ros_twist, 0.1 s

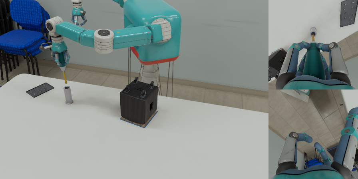R 403 -342 1060, 1 0 -100, 91 -42 1, 11, tips 0 -12 111, 97 0 108, 0 13 111, -96 0 108. L 562 135 1028, 0 0 -100, 88 -47 0, 27, tips 0 20 122, 20 0 123, 0 -20 123, -21 0 122. Base. Camera 548 1488 1693, -24 -80 -55, -96 29 -1

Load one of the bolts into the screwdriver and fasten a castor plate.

right_twist: {linear: {x: 0.000, y: 0.000, z: 0.000}, angular: {x: 0.00, y: 0.00, z: 0.00}}
right_gripper: {position: 0.011}
right_thumb: {thumb_x: 0.000, thumb_y: 0.000, thumb_z: 0.000}
right_index: {index_x: 0.000, index_y: 0.000, index_z: 0.000}
right_middle: {middle_x: 0.000, middle_y: 0.000, middle_z: 0.000}
right_ring: {ring_x: 0.000, ring_y: 0.000, ring_z: 0.000}
left_twist: {linear: {x: 0.000, y: 0.000, z: 0.000}, angular: {x: 0.00, y: 0.00, z: 0.00}}
left_gripper: {position: 0.013}
left_thumb: {thumb_x: 0.000, thumb_y: 0.000, thumb_z: 0.000}
left_index: {index_x: 0.000, index_y: 0.000, index_z: 0.000}
left_middle: {middle_x: 0.000, middle_y: 0.000, middle_z: 0.000}
left_ring: {ring_x: 0.000, ring_y: 0.000, ring_z: 0.000}
cmd_vel: {linear: {x: 0.000, y: 0.000}, angular: {z: 0.00}}
